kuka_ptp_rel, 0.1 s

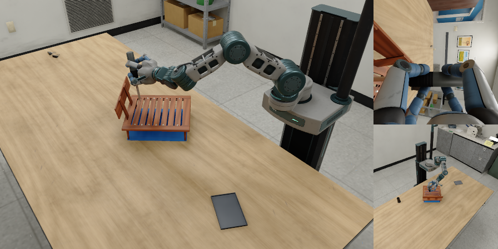R joints -14 48 50 80 52 -14 78, 579 -508 1032, 8 -98 -21, -71 -20 68, 43, tips 0 -31 156, 30 0 156, 0 31 157, -31 0 157. Torso joints 576. Base. Camera 1289 658 1746, -52 -60 -61, -75 66 0

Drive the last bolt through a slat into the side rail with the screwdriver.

PTP_REL {A1 0.22, A2 1.05, A3 2.83, A4 -0.84, A5 2.79, A6 -3.80, A7 2.31}
GRIP(27.7)
